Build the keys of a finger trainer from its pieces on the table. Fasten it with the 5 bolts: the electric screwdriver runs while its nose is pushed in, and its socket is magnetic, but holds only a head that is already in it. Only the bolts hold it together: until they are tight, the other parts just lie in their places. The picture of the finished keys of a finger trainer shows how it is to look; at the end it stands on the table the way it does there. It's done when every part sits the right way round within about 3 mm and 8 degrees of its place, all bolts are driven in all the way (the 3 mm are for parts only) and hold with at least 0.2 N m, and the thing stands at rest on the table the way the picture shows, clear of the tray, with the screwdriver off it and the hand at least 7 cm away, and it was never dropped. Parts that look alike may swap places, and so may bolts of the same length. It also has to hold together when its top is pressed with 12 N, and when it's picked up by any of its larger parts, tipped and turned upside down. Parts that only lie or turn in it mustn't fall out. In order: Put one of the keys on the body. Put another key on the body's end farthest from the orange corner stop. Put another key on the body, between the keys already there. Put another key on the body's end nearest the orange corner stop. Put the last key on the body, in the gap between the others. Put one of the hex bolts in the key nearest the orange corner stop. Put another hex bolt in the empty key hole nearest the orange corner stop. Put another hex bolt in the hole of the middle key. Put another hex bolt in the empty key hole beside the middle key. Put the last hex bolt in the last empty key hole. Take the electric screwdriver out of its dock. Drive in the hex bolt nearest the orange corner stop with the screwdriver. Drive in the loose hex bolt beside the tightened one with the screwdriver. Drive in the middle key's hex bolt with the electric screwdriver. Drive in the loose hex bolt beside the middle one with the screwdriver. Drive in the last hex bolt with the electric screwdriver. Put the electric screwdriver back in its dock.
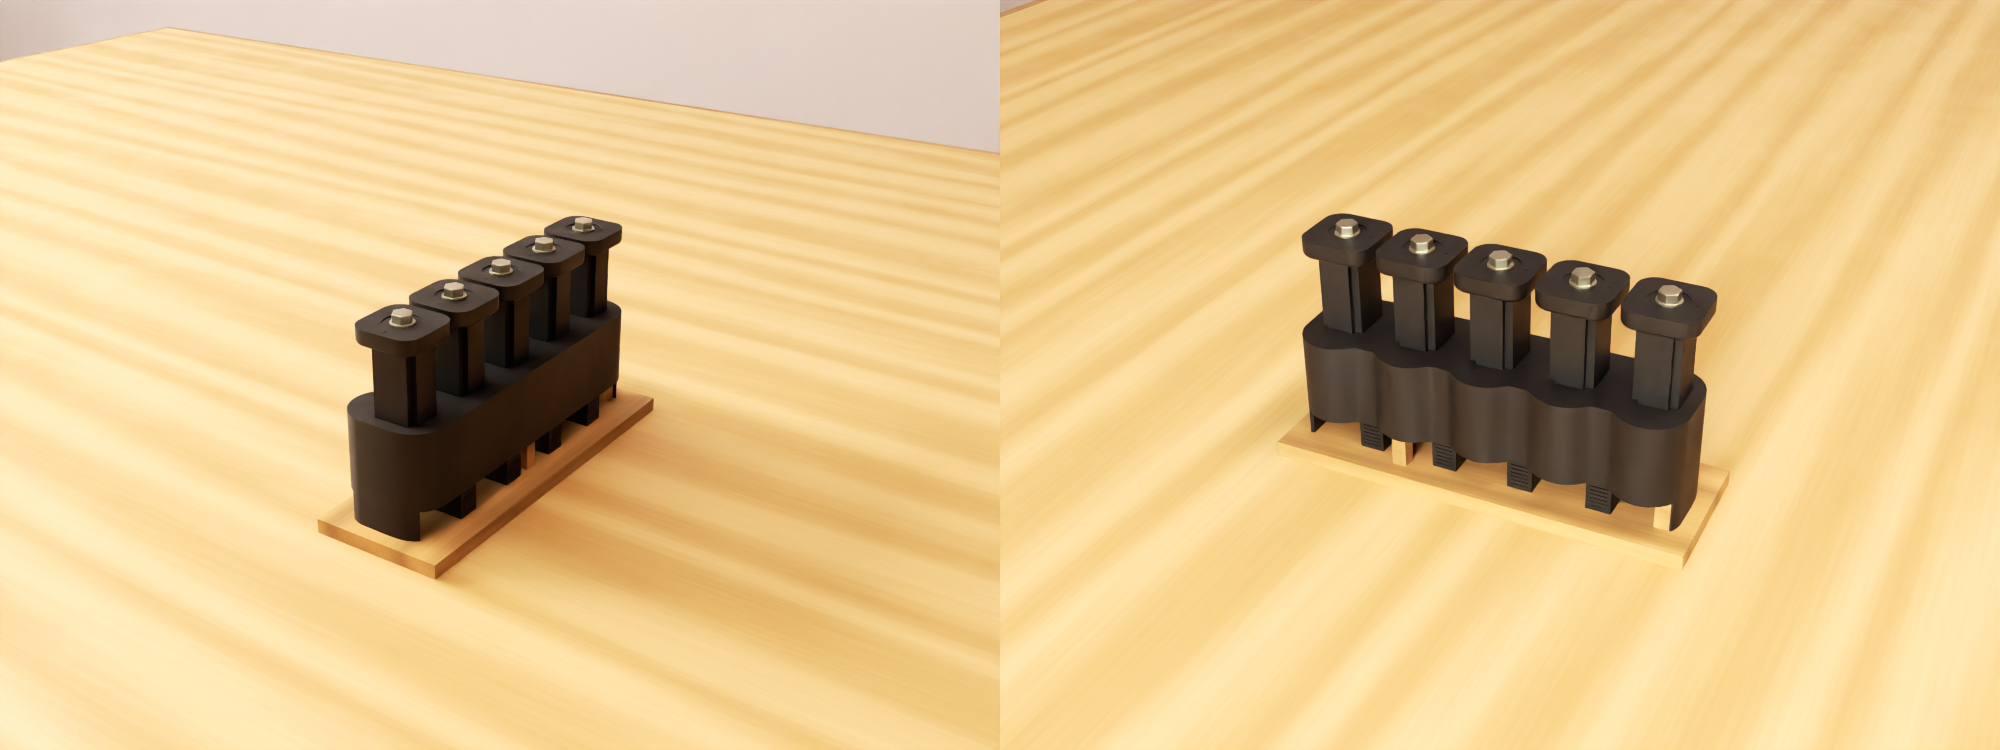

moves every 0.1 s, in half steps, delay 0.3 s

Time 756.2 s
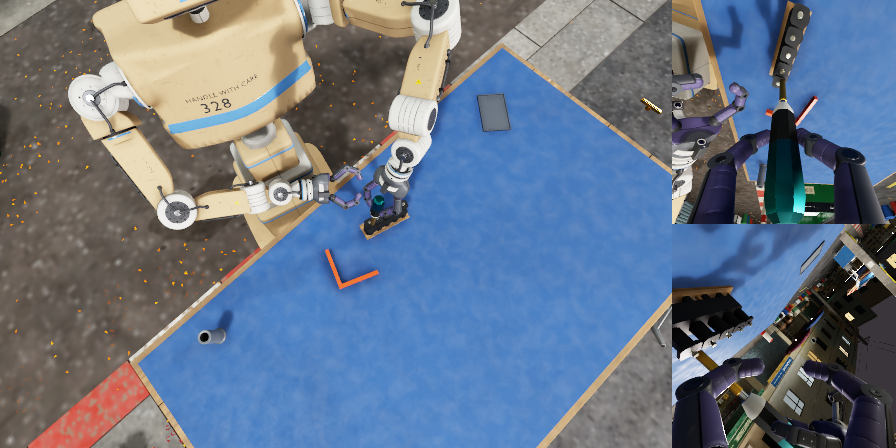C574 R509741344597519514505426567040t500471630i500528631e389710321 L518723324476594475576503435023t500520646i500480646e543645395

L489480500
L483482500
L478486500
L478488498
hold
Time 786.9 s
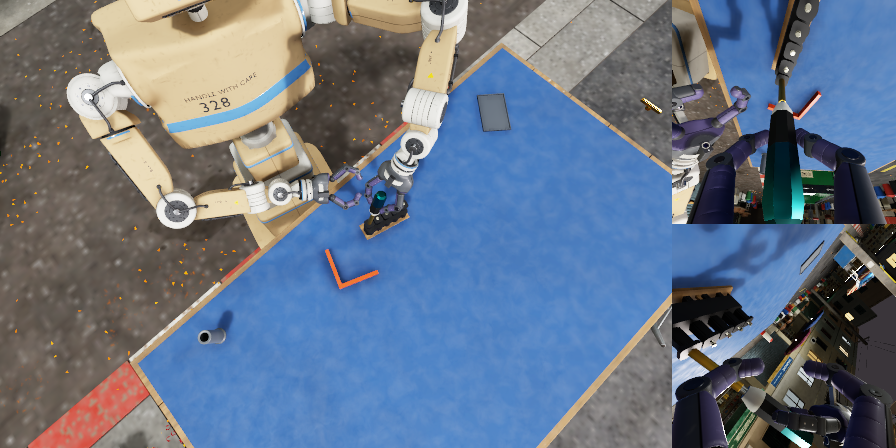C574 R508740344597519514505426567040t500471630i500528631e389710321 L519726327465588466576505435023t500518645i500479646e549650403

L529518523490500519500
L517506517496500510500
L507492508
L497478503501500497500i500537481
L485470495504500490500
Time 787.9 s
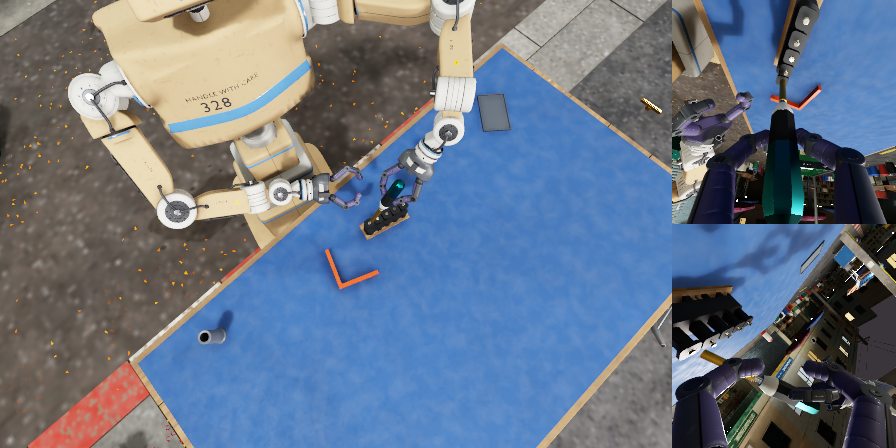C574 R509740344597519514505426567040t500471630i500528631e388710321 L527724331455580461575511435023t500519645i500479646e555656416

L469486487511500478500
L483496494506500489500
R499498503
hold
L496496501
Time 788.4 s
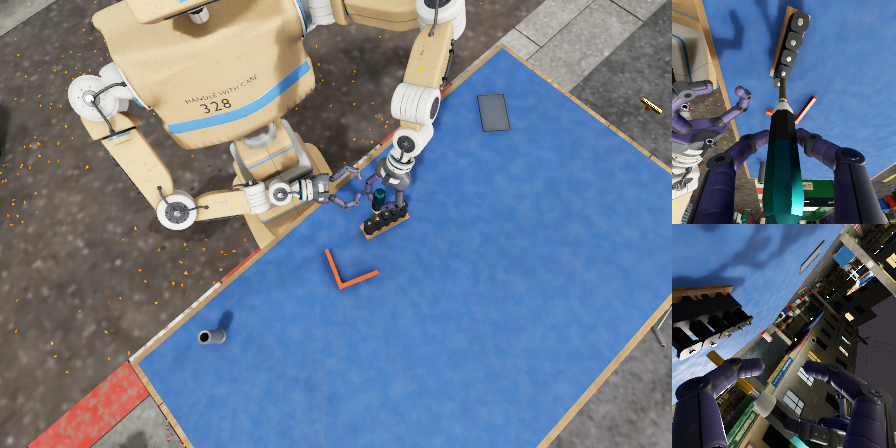C574 R508740344597519514505426567040t500471630i500528631e389710321 L519721326477593473576500435023t500519645i500479646e546644400

hold
hold
hold
hold
hold
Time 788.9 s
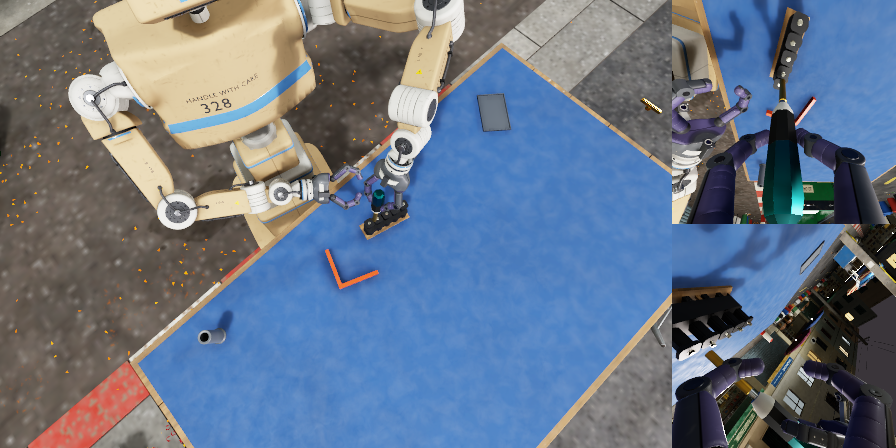C574 R509740344597519514505426567040t500471630i500528631e389710321 L518721326477594473576500435023t500519645i500479646e545644398

hold
hold
hold
hold
hold
hold
hold
hold
hold
hold
hold
Lt500474487
hold
hold
hold
hold
hold
hold
hold
hold
hold
hold
hold
hold
hold
hold
hold
hold
hold
hold
hold
hold
hold
hold
hold
hold
hold
hold
hold
hold
hold
hold
hold
hold
hold
hold
hold
hold
hold
hold
hold
hold
hold
hold
hold
hold
hold
hold
hold
hold
hold
hold
hold
hold
hold
hold
hold
hold
hold
hold
hold
hold
hold
hold
Li500537481
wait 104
L497500499
L497506499
L496508500
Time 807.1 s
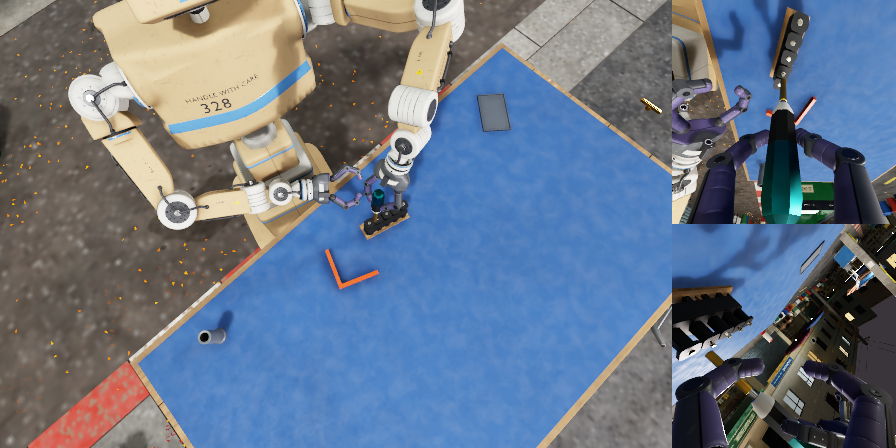C574 R509741344597519514505426567040t500471630i500528631e389710321 L518721326477594473576500435023t500519645i500479646e545644398

L496504501
L500500504
L503498507
L503496507
L500496506
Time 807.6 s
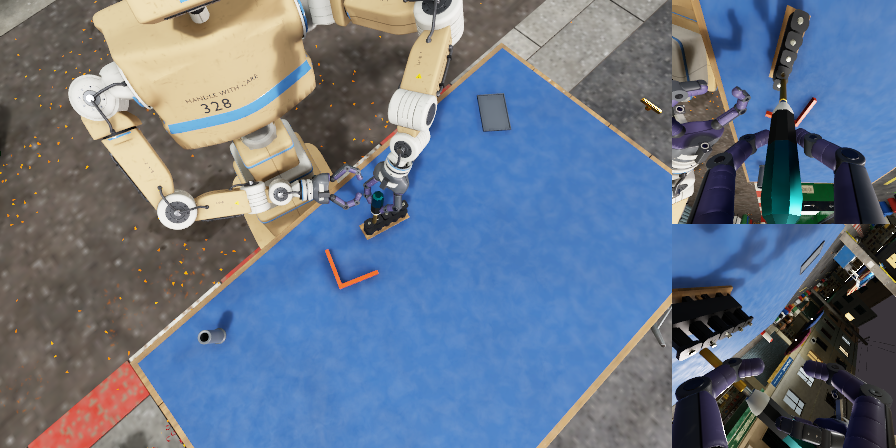C574 R509741344597519514505426567040t500471630i500528631e389710321 L518723326477594473576500435023t500519645i500479646e545645398

L500494504
hold
L496494501
L494492500
L494486500
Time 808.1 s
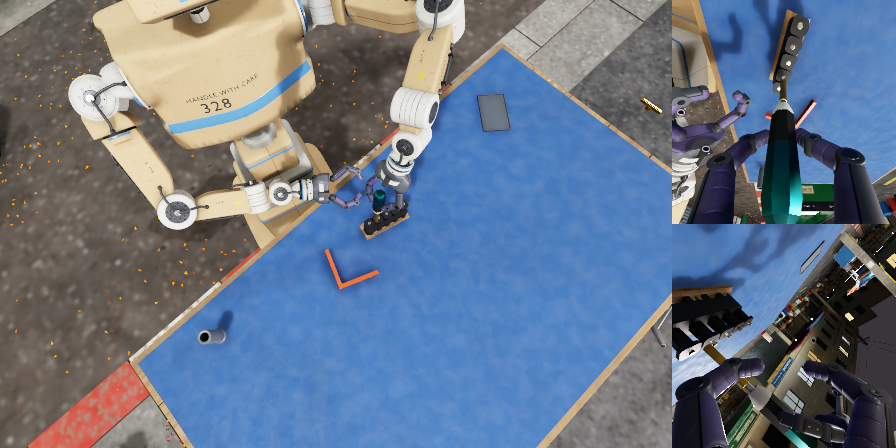C574 R509740344597519514505426567040t500471630i500528631e389710321 L520724327477594473576500435023t500519645i500479646e546645399

L496482500
L496480501
L497480503
L500482504
hold
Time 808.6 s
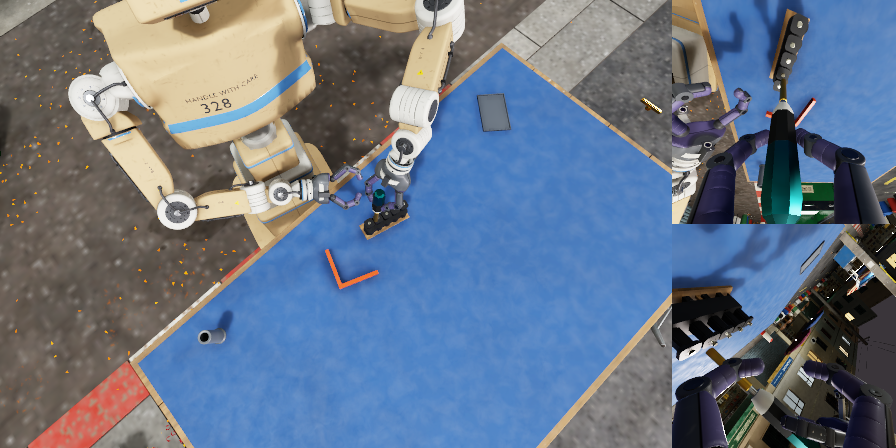C574 R509741344597519514505426567040t500471630i500528631e389710321 L519722327477594473576500435023t500519645i500479646e545644399

L499492503
hold
hold
hold
Lt500475488
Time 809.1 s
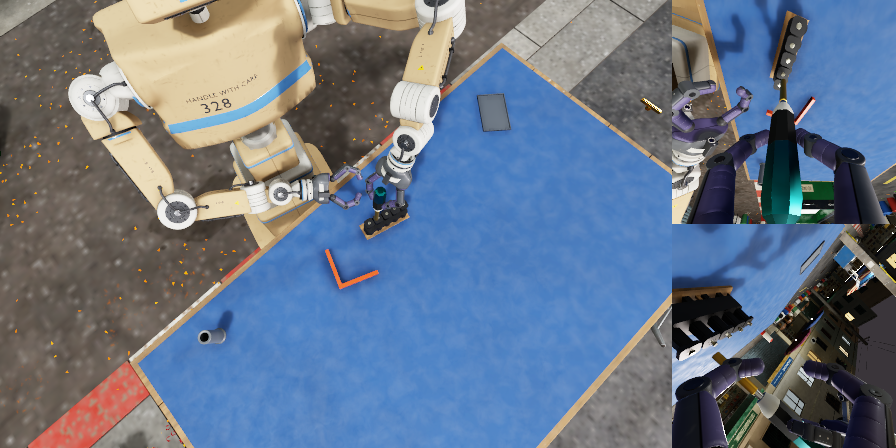C574 R509741344597519514505426567040t500471630i500528631e389710321 L520719327477594473576500435023t500519645i500479646e545643400

hold
hold
hold
hold
hold
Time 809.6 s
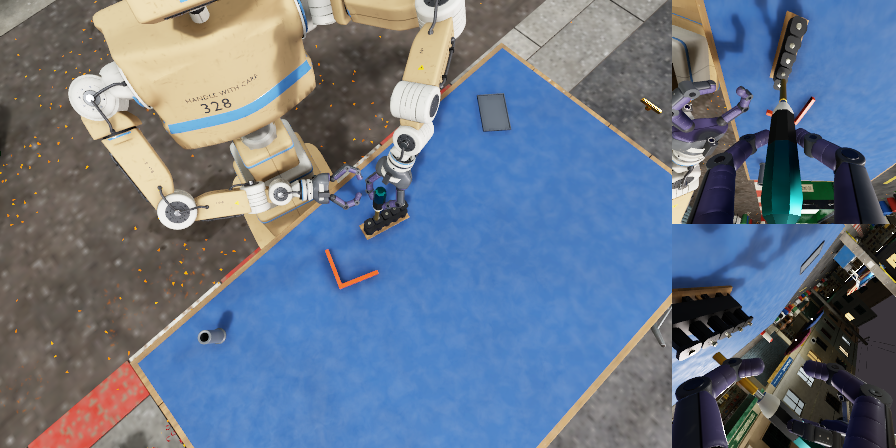C574 R509740344597519514505426567040t500471630i500528631e389710321 L520719327477594473576500435023t500519645i500479646e545643400

hold
hold
hold
hold
hold
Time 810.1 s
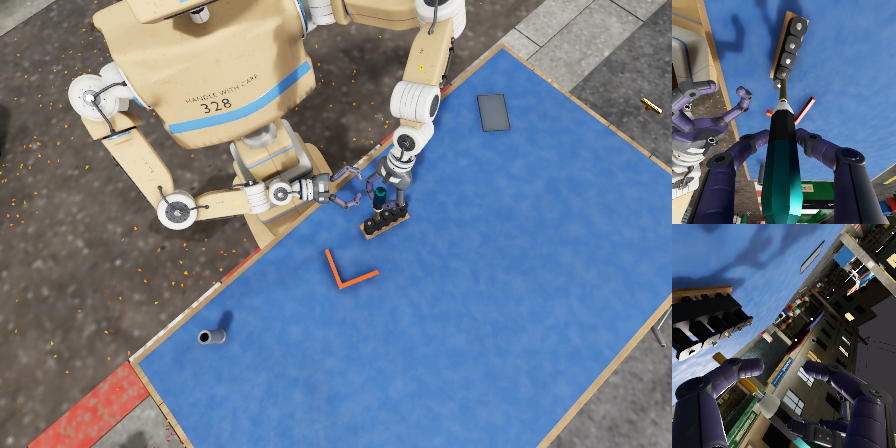C574 R509741344597519514505426567040t500471630i500528631e389710321 L520719327477594473576500435023t500519645i500479646e545643400

hold
hold
hold
hold
hold
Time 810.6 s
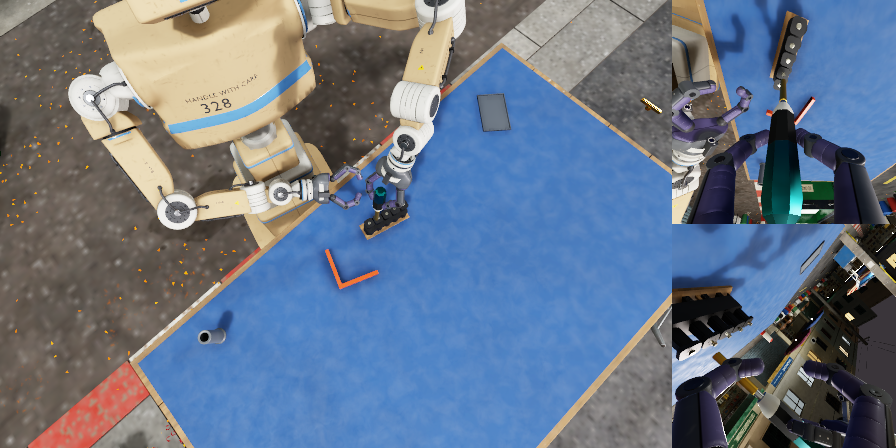C574 R509741344597519514505426567040t500471630i500528631e389710321 L520719327477594473576500435023t500519645i500479646e545643400

hold
hold
hold
hold
hold
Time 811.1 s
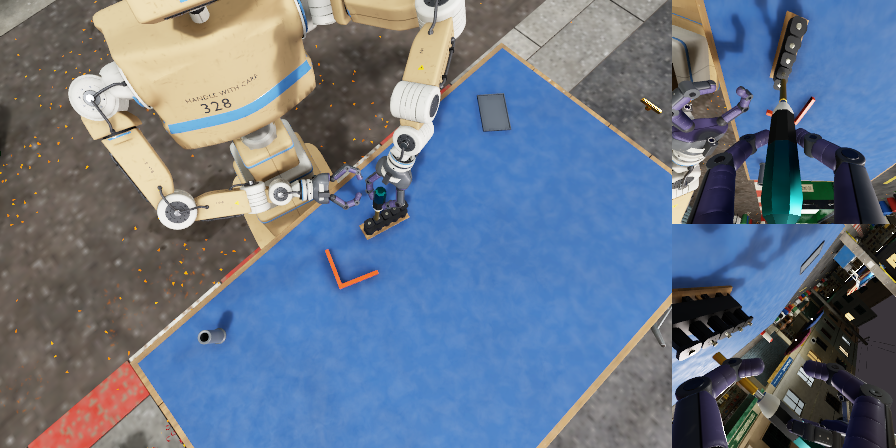C574 R509740344597519514505426567040t500471630i500528631e389710321 L520719327477594473576500435023t500519645i500479646e545643400

hold
hold
hold
hold
hold
